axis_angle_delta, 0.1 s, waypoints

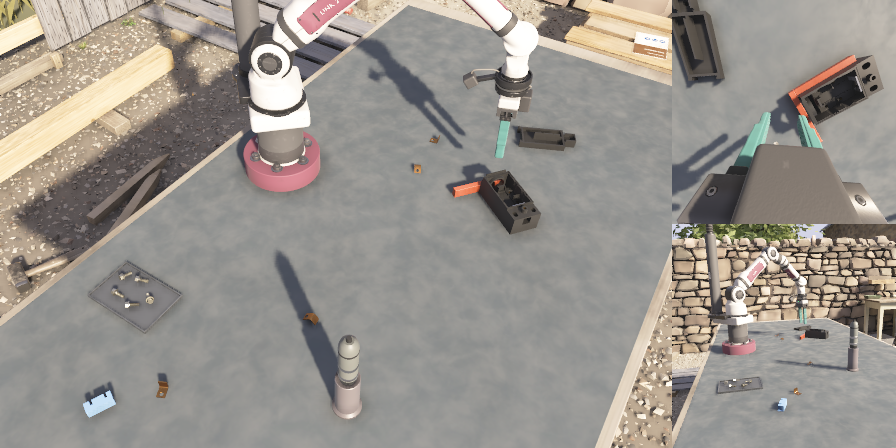R 457 -120 91, 5 -3 -100, -47 -88 0, 40. Camera -66 -1007 880, 13 67 -73, 98 -18 0

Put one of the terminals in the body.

position: -1.2 4.6 -0.2; rotation: -0.02 0.02 1.00 24.5; gripper: 1.4
